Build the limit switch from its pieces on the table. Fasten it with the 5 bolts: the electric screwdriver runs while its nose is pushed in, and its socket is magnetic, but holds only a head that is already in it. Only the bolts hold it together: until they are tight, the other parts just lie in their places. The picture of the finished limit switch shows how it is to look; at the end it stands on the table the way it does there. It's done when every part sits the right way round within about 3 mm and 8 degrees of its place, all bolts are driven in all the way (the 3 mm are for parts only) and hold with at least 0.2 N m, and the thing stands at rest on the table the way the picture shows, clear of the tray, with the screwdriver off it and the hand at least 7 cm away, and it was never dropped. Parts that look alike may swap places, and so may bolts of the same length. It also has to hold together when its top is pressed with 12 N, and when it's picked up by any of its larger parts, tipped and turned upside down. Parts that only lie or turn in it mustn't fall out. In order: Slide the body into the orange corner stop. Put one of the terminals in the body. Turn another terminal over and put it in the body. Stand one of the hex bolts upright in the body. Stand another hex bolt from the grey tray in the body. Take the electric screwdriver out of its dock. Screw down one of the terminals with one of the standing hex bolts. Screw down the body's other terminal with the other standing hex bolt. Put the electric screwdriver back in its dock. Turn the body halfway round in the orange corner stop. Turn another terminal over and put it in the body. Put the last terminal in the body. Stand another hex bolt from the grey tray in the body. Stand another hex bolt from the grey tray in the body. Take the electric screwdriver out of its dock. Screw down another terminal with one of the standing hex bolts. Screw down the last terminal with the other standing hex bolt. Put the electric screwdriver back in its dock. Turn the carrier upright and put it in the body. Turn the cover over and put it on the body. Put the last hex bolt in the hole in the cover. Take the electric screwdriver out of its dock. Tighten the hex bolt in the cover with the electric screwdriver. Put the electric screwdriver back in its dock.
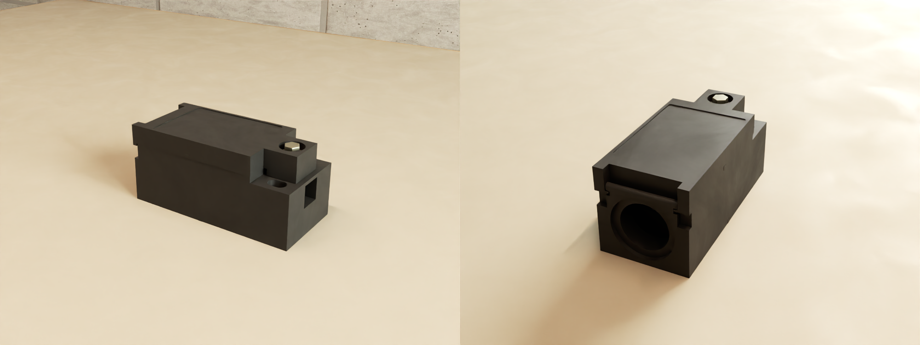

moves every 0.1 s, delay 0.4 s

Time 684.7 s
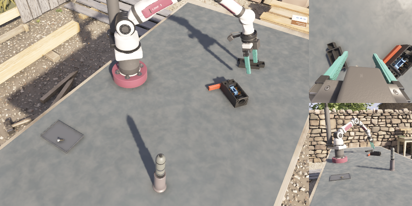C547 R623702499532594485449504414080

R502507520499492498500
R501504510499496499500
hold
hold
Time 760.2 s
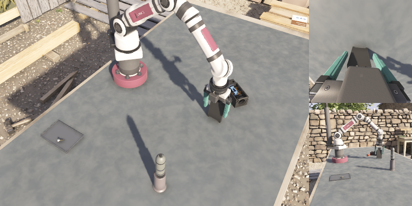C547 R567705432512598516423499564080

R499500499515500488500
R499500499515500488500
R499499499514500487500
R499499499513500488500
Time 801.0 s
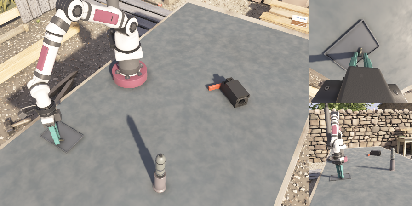C547 R410717404503599484523484404018

R500498500
R501494499
R506490497500501499500
R513487494500504497500
R523486489500507495500
R533486484500510493500
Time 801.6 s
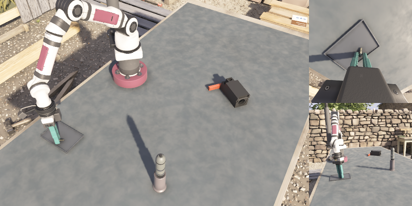C547 R410717404503599484523484404014

R543487482501513491500
R550489483502514489500
R554492485503515488500
R557494487504515487500
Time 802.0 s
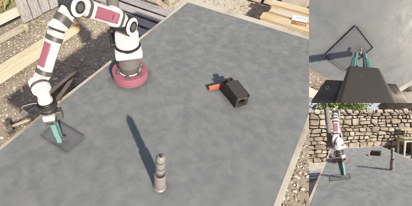C547 R416711401505599484517483403014

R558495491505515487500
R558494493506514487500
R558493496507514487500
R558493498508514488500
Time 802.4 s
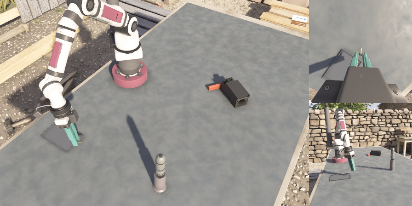C547 R436707394515598484495485401014

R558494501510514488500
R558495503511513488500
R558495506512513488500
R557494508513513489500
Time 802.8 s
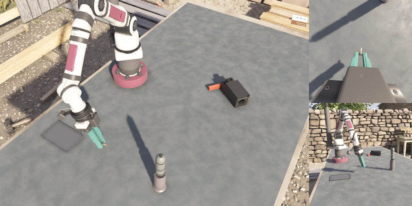C547 R460704390529595488472496404014

R557493511514513490500
R557494514515513490500
R556494518517512491500
R554494521518511492500
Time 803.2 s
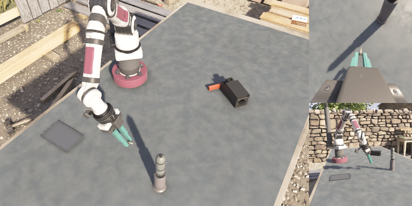C547 R484702391542591495455516412014

R553494524519511493500
R553495526520512493500
R552496528521511494500
R549495529522510495500
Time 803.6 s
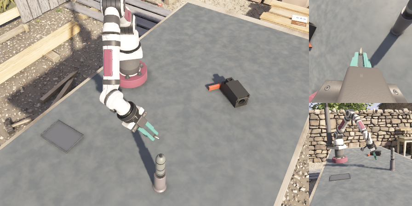C547 R508699397553585505443540428014

R547494531523510497500
R546494534524510498500
R546494537525510499500
R544495538526509500500
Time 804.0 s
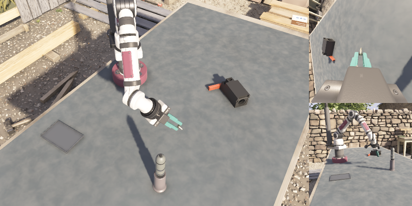C547 R528698406560578517437559450014

R541495540526509501500
R539496543527509503500
R537498545528508505500
R537499546529507506500
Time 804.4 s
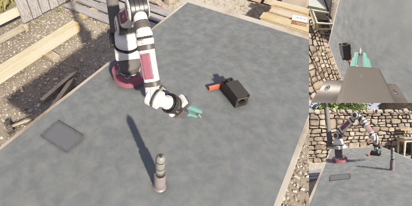C547 R551695422567566534434574486014

R535500546530507507500
R533501547530506509500
R531503547530506511500
R529504547530506512500
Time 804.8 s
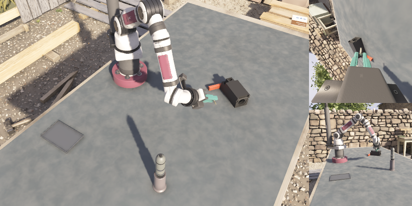C547 R568694440569554548431568523014

R525505544529505512500
R520506539525503512500
R515505530519502510500
R510504520513502507500
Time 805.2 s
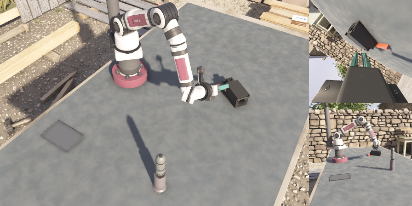C547 R582694460568539562426541554014

R505503511507501504500
hold
R500500501
hold
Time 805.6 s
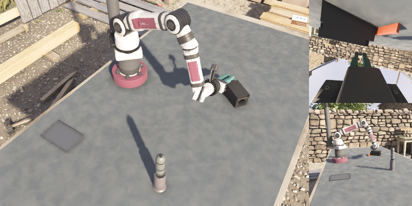C547 R591696477565527571425507566014

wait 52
R500501500
R501504500501500500500
R501506499501500499500
hold
hold
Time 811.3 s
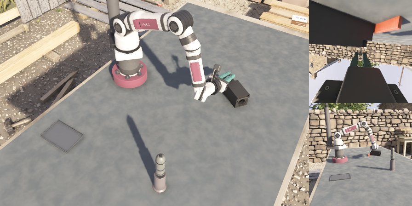C547 R592697479565525572426500567014

hold
hold
hold
hold
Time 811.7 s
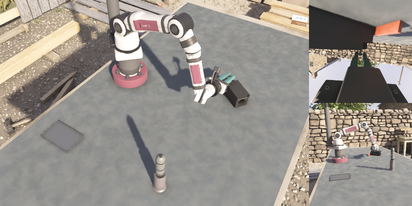C547 R592698479565523572426500567014

R500501500
R500502500
R500502500
R500502500
R500502500
R500502500
R500502500
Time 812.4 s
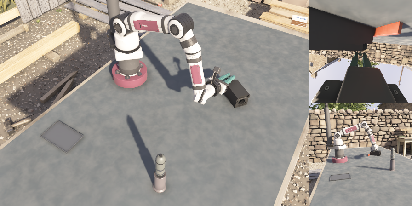C547 R592699479565524572426500567014

R499502500
R499503500
R500504500
hold
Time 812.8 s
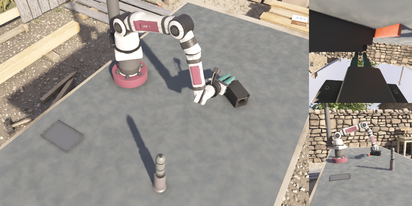C547 R592700479565524572426500567014

hold
hold
hold
hold
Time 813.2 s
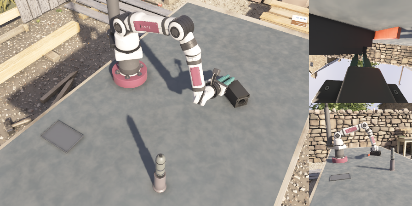C547 R592701479565524572426500567014

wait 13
R500500500500500500514
R500500500500500500505
hold
hold
hold
hold
